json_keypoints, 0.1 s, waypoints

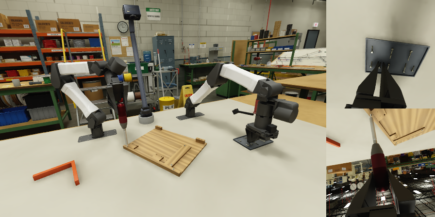R 271 -171 949, 83 9 -55, -11 99 0, 35. L 481 354 781, -1 1 -100, 8 100 1, 10. Camera 891 -222 1161, -88 34 -33, 38 93 -5
{"right": {"points": [171.2, -182.7, 1015.5, 273.7, -198.6, 949.3, 267.6, -144.1, 949.4]}, "left": {"points": [481.8, 353.4, 901.0, 481.9, 369.5, 781.1, 479.5, 339.1, 780.9]}}

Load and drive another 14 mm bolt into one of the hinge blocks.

{"right": {"points": [171.8, -182.0, 1014.3, 273.7, -193.4, 947.9, 268.8, -148.7, 947.9]}}
